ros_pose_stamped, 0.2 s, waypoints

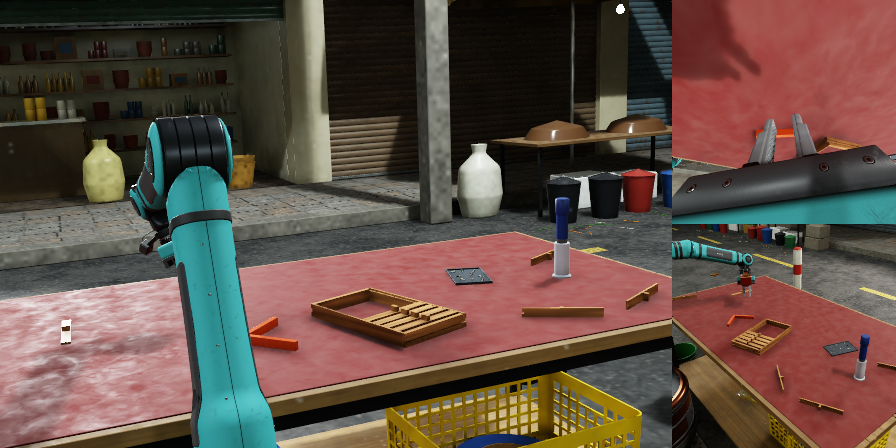R 748 -208 96, -27 -30 -92, 75 -67 0, 24. Base. Camera -815 353 532, 85 -50 -19, -51 -86 -5
pose: {position: {x: 0.7485, y: -0.2079, z: 0.0958}, orientation: {x: 0.894, y: 0.400, z: -0.186, w: 0.083}}
gripper: {position: 0.0236}
base: {forward: 0.0000, left: 0.0000, turn_left: 0.000}

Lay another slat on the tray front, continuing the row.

pose: {position: {x: 0.7840, y: -0.1570, z: 0.0928}, orientation: {x: 0.878, y: 0.450, z: -0.144, w: 0.073}}
base: {forward: 0.0000, left: 0.0001, turn_left: 0.000}
